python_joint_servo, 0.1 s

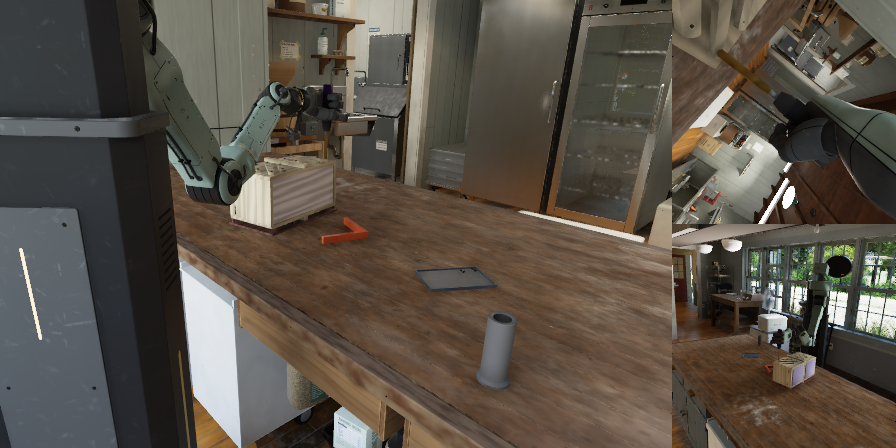R joints 19 33 90 -41 -46 -57, 751 -400 316, 9 -99 -4, 99 9 -6, 0, tips 44 76 123, 28 50 77, 7 49 78, -14 46 72. Torso joints 561. Base. Camera -622 -312 425, 95 -3 -32, -3 -100 2
arm.servo_j([0.338, 0.579, 1.577, -0.714, -0.804, -1.004])
arm.gripper.move(0.000)
arm.move_thumb(0.044, 0.076, 0.123)
arm.move_index(0.028, 0.050, 0.077)
arm.move_middle(0.007, 0.049, 0.078)
arm.move_ring(-0.014, 0.046, 0.072)
torso.move(0.561)
base.move(0.000, 0.000, 0.000)

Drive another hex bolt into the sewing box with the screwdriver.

arm.servo_j([0.335, 0.574, 1.562, -0.749, -0.786, -0.978])
arm.move_thumb(0.043, 0.078, 0.122)
arm.move_index(0.029, 0.057, 0.071)
arm.move_middle(0.006, 0.051, 0.075)
arm.move_ring(-0.013, 0.046, 0.069)
